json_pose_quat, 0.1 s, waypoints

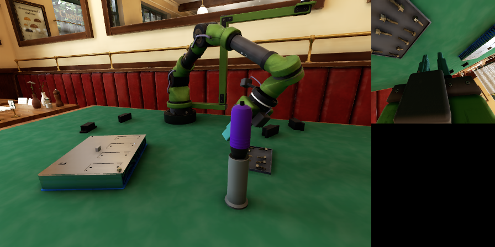R 322 323 77, -8 -56 -83, 80 -53 27, 24. Camera 831 410 283, -86 -40 -31, -40 91 -4
{"arm": {"position": [0.322, 0.323, 0.077], "rotation": [0.242, 0.858, 0.422, -0.166], "gripper": 0.024}}

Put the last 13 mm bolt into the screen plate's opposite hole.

{"arm": {"position": [0.285, 0.357, 0.061], "rotation": [0.246, 0.755, 0.561, -0.232]}}
